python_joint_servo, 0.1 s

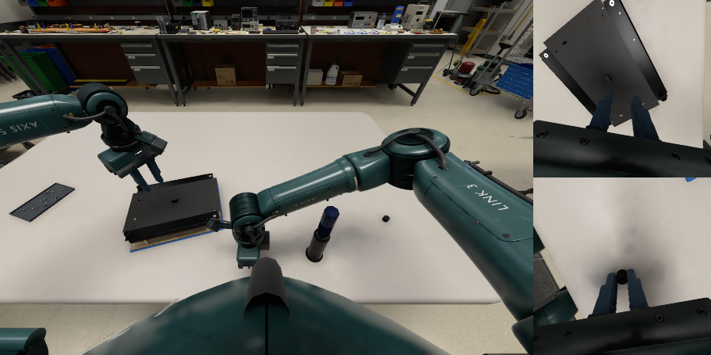R joints 83 6 -111 104 -103 71 12, 316 38 780, 0 0 -100, 100 0 0, 16. L joints 100 61 -102 104 -86 86 -76, 449 299 931, 0 0 -100, -87 49 0, 28. Torso joints 359. Base. Head 0 45. Camera 111 0 1289, 71 0 -71, 0 -100 0
right.servo_j([1.443, 0.103, -1.929, 1.823, -1.797, 1.247, 0.211])
right.gripper.move(0.016)
left.servo_j([1.743, 1.057, -1.772, 1.821, -1.500, 1.502, -1.326])
left.gripper.move(0.028)
torso.move(0.359)
base.move(0.000, 0.000, 0.000)
head.move(0.000, 0.786)

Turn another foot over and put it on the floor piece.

right.servo_j([1.452, 0.106, -1.921, 1.831, -1.789, 1.254, 0.212])
right.gripper.move(0.000)
left.servo_j([1.743, 1.058, -1.772, 1.821, -1.500, 1.502, -1.326])
head.move(0.002, 0.786)
